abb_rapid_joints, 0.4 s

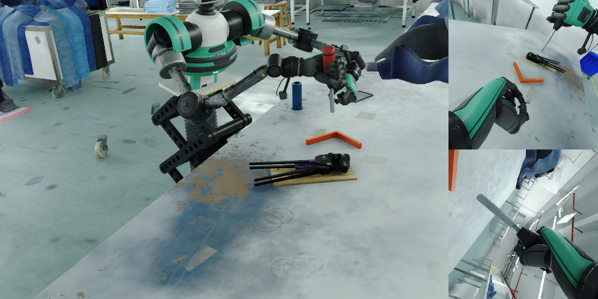R joints 58 15 -24 86 50 -39 -97, 753 -64 261, 99 0 -16, 0 100 4, 0, tips 37 65 102, 19 34 73, 5 32 73, -9 28 70, -21 27 69. L joints 57 56 -52 84 123 -57 0, 543 163 75, -40 -74 -54, -91 41 11, 0, tips 18 -41 106, 19 -54 107, 7 -45 63, -10 -43 56, -22 -42 51. Torso joints 177. Base. Camera 1503 -1266 720, -67 61 -43, 70 71 -9
T_ROB_R: MoveAbsJ [58.4,15.3,-24.5,85.9,50.3,-39.4,-97.0], vmax, fine, tool0;
T_ROB_R: g_MoveTo 0.0;
T_ROB_R: Set_thumb [37.0,65.3,101.8];
T_ROB_R: Set_index [19.4,33.9,73.4];
T_ROB_R: Set_middle [5.5,32.4,73.1];
T_ROB_R: Set_ring [-8.7,28.0,69.9];
T_ROB_R: Set_little [-20.9,27.3,68.7];
T_ROB_L: MoveAbsJ [57.2,55.8,-51.7,84.2,123.4,-57.3,0.4], vmax, fine, tool0;
T_ROB_L: g_MoveTo 0.0;
T_ROB_L: Set_thumb [17.6,-40.7,105.7];
T_ROB_L: Set_index [18.8,-54.1,107.5];
T_ROB_L: Set_middle [6.6,-44.8,62.7];
T_ROB_L: Set_ring [-9.8,-42.9,55.8];
T_ROB_L: Set_little [-22.1,-41.6,50.9];
Set_torso [176.8];
Set_base [0.0,0.0,0.0];

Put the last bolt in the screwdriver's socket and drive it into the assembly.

T_ROB_R: MoveAbsJ [51.0,12.4,-24.2,102.9,38.0,-43.1,-75.7], vmax, fine, tool0;
T_ROB_R: Set_thumb [33.9,71.6,98.1];
T_ROB_R: Set_index [21.5,43.9,52.5];
T_ROB_R: Set_middle [5.3,42.6,55.3];
T_ROB_R: Set_ring [-9.8,40.0,50.8];
T_ROB_R: Set_little [-22.6,40.4,47.2];
T_ROB_L: MoveAbsJ [54.3,54.1,-52.1,86.3,126.2,-49.4,12.4], vmax, fine, tool0;
T_ROB_L: Set_thumb [20.6,-57.3,94.8];
T_ROB_L: Set_index [23.2,-37.1,94.5];
T_ROB_L: Set_middle [6.1,-44.8,62.8];
T_ROB_L: Set_ring [-9.9,-43.0,55.5];
T_ROB_L: Set_little [-21.8,-41.6,50.9];
Set_base [0.1,-0.2,0.0];
